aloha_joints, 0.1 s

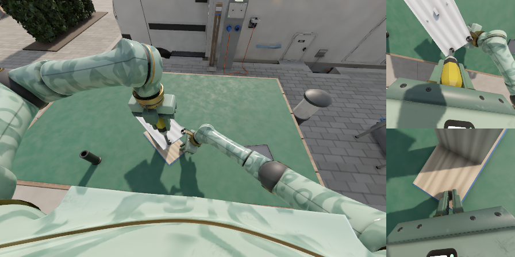R joints 36 3 -63 62 74 -62 -34, 407 96 21, 0 57 -82, 100 1 0, 9. L joints 81 39 -76 129 130 -126 134, 339 132 328, 1 0 -100, 1 -100 0, 33. Torso joints 413. Base. Head 5 57. Camera 112 7 677, 55 5 -84, 9 -100 0
[1.416, 0.674, -1.318, 2.250, 2.275, -2.205, 2.335, 0.30, 0.633, 0.047, -1.098, 1.090, 1.288, -1.074, -0.593, 0.09, 0.413, 0.000, 0.000, 0.000, 0.094, 0.991]

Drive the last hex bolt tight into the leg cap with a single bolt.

[1.409, 0.673, -1.319, 2.248, 2.270, -2.205, 2.332, 0.00, 0.633, 0.046, -1.098, 1.086, 1.288, -1.073, -0.595, 0.09, 0.412, 0.000, 0.000, 0.000, 0.095, 0.991]
